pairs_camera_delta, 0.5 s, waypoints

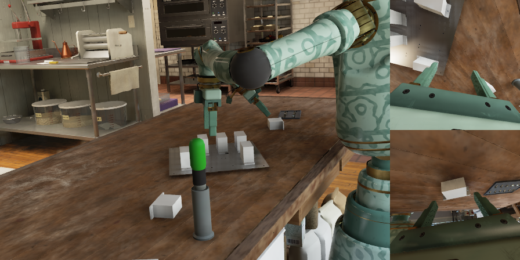R 291 -79 1841, 68 71 16, 3 -25 97, 87. L 44 -6 1310, 1 97 24, 14 23 -96, 81. Base. Camera 476, -7 -97 -25

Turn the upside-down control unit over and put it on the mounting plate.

R: position x=+36 y=+49 z=+11 rotation rx=+0.0 ry=+0.1 rz=+0.0 | L: position x=+0 y=+0 z=+0
